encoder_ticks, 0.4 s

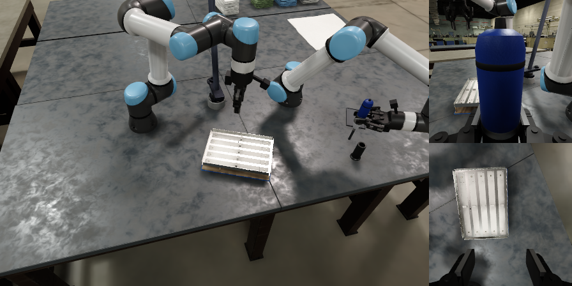R joints 29 8 74 82 90 -33, 470 -39 402, -1 -1 -100, 88 -47 -1, 62. L joints -36 35 73 25 66 3, 529 476 267, -49 -87 -11, -87 49 0, 37. Camera 1227 -321 1076, -65 16 -74, 24 97 0
2379,2134,2890,2977,3073,1674,62,1636,2445,2876,2328,2801,2080,37

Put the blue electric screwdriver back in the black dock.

2379,2134,2890,2977,3074,1674,62,1587,2520,2768,2286,2851,2071,27
